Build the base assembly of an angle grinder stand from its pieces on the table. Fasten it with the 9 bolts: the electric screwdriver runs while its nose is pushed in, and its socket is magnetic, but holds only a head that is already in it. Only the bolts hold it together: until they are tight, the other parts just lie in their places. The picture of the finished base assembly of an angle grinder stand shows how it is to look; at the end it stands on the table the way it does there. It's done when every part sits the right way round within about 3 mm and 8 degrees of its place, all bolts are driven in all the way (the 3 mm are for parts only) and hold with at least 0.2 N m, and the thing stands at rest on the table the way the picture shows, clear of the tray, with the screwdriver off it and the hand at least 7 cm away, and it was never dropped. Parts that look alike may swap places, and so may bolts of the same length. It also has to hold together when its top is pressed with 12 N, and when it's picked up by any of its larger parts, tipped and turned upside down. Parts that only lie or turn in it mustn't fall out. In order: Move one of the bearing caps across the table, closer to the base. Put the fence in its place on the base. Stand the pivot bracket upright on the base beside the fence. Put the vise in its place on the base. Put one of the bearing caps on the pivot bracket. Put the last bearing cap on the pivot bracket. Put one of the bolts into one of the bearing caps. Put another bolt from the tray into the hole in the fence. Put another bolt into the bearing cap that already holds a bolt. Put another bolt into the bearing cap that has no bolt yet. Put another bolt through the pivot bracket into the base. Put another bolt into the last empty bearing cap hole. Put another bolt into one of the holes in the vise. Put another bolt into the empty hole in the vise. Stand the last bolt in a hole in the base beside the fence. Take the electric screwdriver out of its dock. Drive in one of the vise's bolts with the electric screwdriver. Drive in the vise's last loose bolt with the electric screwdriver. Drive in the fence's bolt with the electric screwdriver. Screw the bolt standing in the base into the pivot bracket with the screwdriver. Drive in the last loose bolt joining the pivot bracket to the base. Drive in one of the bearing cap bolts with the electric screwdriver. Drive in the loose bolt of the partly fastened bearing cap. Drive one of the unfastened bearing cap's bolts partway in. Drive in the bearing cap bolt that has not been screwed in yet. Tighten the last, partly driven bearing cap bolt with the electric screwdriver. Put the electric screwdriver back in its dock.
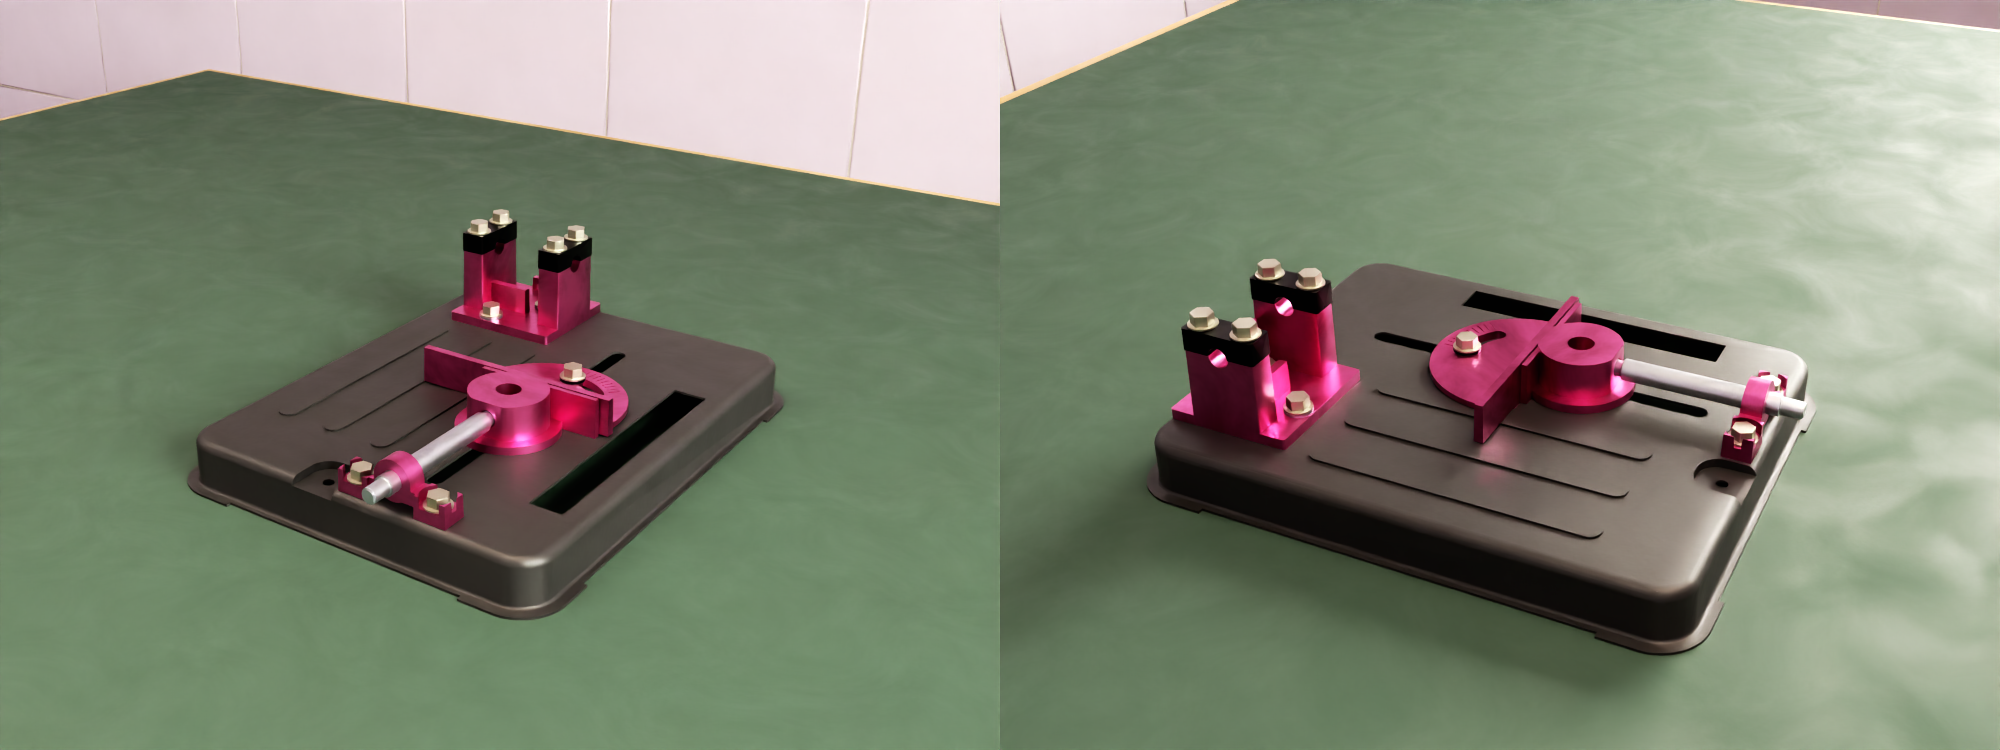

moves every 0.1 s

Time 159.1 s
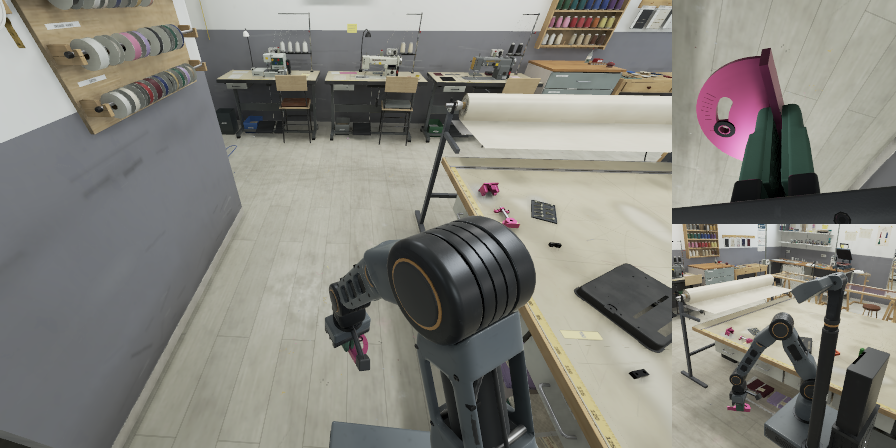C539 R508668333499600497411497455003e528549291

R510499504500503500500 B495499529
R511500504500503500500 B496499523
R510500504500503500500 B497499518
R509500503500503500500 B498499510
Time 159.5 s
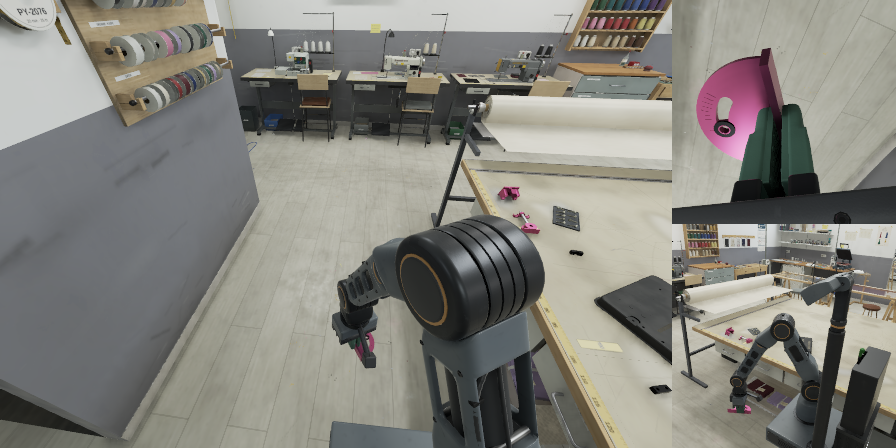C539 R512668335498600497409497459003e531548292

R510500504500503500500 B500499504
R510500503500503500500 B505499501
R508499503 B513499500
R504500502 B521499501
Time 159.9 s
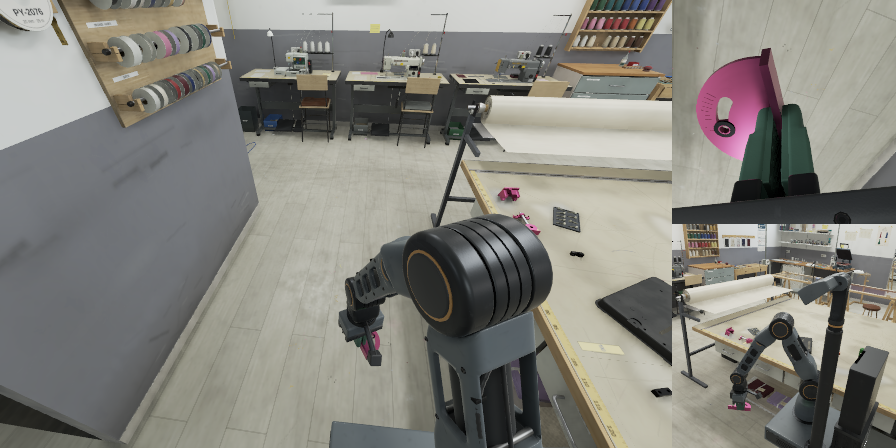C539 R516668336498600497407497462003e532548292

B528499504
R498500500 B535500507
R497500500 B542500508
R497500500500499500500 B549500507
